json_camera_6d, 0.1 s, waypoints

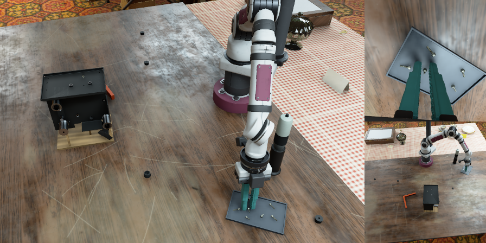R 175 220 933, 1 83 56, 99 -9 12, 12. Camera 795, 1 -75 -66
{"arm": {"position": [0.175, 0.220, 0.933], "rotation": [-0.152, -0.548, 0.823, 0.988, -0.092, 0.121], "gripper": 0.012}}

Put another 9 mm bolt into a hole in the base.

{"arm": {"position": [0.175, 0.220, 0.933], "rotation": [-0.160, -0.546, 0.823, 0.987, -0.097, 0.127], "gripper": 0.012}}
